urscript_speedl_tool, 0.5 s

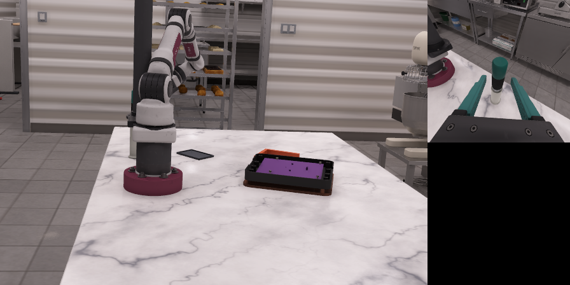R -228 300 1913, -69 52 -50, -59 0 81, 56. Camera 498, 1 22 97, 100 -5 0

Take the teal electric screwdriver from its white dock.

speedl(in_tool([-0.002, -0.003, 0.066, 0.01, -0.02, 0.00]), a=5)
rq_move(191)
